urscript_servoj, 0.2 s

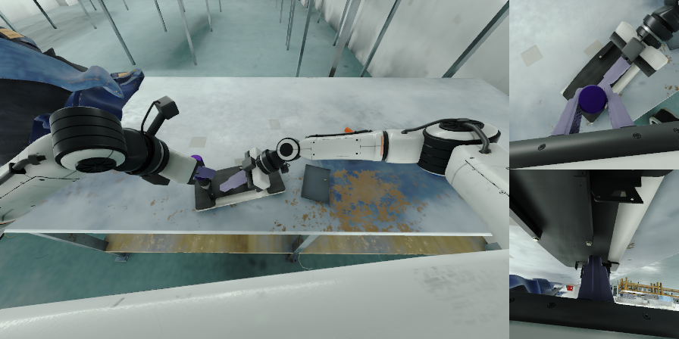R joints 73 30 -104 91 117 -27 124, 443 63 32, 0 77 -64, -100 0 0, 0. L joints 55 43 -55 135 55 -94 45, 419 100 170, 43 -26 -86, -53 -85 0, 37. Torso joints 336. Base. Head -6 54. Camera 142 -8 536, 59 -6 -81, -10 -99 0
servoj([1.2693, 0.5258, -1.8145, 1.5885, 2.0460, -0.4781, 2.1569]) # right
rq_move(255) # right
servoj([0.9673, 0.7439, -0.9566, 2.3630, 0.9685, -1.6352, 0.7843]) # left
rq_move(181) # left
set_torso([0.336])
set_base([0.000, 0.000, 0.0000])
set_head([-0.1049, 0.9418])

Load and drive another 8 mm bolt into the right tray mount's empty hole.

servoj([1.2680, 0.5233, -1.8150, 1.5833, 2.0472, -0.4818, 2.1561]) # right
servoj([0.9464, 0.7504, -0.9697, 2.3610, 0.9457, -1.6165, 0.7800]) # left
rq_move(253) # left
set_base([0.000, 0.000, 0.0001])
